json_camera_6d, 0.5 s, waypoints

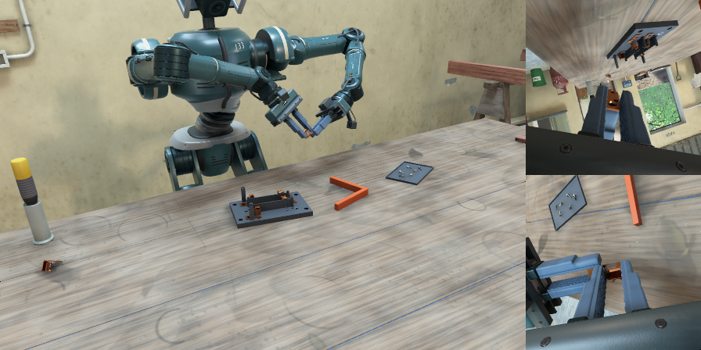R 128 -133 1247, 68 70 20, -62 70 -35, 19. L 160 -132 1262, -63 69 -36, 39 -12 -91, 15. Base. Camera 529, -6 -92 -40
{"right": {"position": [0.128, -0.133, 1.247], "rotation": [0.383, -0.118, -0.916, -0.622, 0.700, -0.350], "gripper": 0.019}, "left": {"position": [0.160, -0.132, 1.262], "rotation": [0.674, 0.713, 0.193, 0.388, -0.120, -0.914], "gripper": 0.015}, "base": [0.000, 0.000, 0.000]}

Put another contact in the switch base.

{"right": {"position": [0.127, -0.132, 1.247], "rotation": [0.382, -0.119, -0.916, -0.623, 0.699, -0.350], "gripper": 0.011}, "left": {"position": [0.160, -0.133, 1.262], "rotation": [0.674, 0.713, 0.193, 0.388, -0.120, -0.914], "gripper": 0.026}, "base": [0.000, 0.000, 0.000]}
